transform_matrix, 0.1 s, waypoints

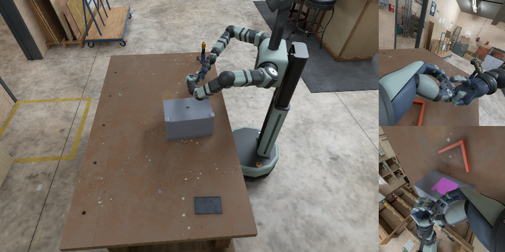R 520 84 255, 33 88 33, 10 32 -94, 24, tips 13 20 105, 20 56 106, 5 56 105, -8 34 56. L 527 95 262, -33 -88 -34, -94 35 0, 27, tips 12 -17 105, 20 -57 105, 5 -56 105, -9 -35 48. Base. Camera 292 1410 1251, 13 -65 -75, -98 -20 0
right matrix: 0.940 0.100 0.326 0.520 -0.340 0.318 0.885 0.084 -0.015 -0.943 0.333 0.255; gripper: 0.024; thumb: 0.013 0.020 0.105; index: 0.020 0.056 0.106; middle: 0.005 0.056 0.105; ring: -0.008 0.034 0.056
left matrix: -0.119 -0.937 -0.328 0.527 -0.318 0.349 -0.882 0.095 0.941 0.000 -0.340 0.262; gripper: 0.027; thumb: 0.012 -0.017 0.105; index: 0.020 -0.057 0.105; middle: 0.005 -0.056 0.105; ring: -0.009 -0.035 0.048
base: 0.000 0.000 0.000

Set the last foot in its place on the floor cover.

right matrix: 0.939 0.098 0.329 0.520 -0.343 0.304 0.889 0.085 -0.012 -0.948 0.319 0.254; gripper: 0.007; thumb: 0.014 0.034 0.101; index: 0.019 0.050 0.104; middle: 0.005 0.051 0.104; ring: -0.008 0.034 0.053
left matrix: -0.119 -0.937 -0.328 0.527 -0.319 0.349 -0.881 0.095 0.940 0.000 -0.340 0.262; gripper: 0.012; thumb: 0.012 -0.025 0.104; index: 0.020 -0.053 0.104; middle: 0.005 -0.052 0.103
